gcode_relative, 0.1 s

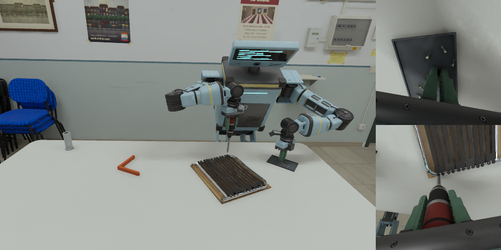R 330 -148 197, -1 -1 -100, 39 -92 0, 37. L 357 155 16, 0 0 -100, -53 85 0, 6. Base. Camera 1411 -408 654, -92 2 -38, 1 100 2

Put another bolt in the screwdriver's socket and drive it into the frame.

T1 G91 G1 X0.0 Y0.0 Z0.0 A0.0 B0.0 C0.0 S26.9
T2 G91 G1 X0.3 Y0.0 Z-1.1 A0.0 B0.0 C0.0 S6.9
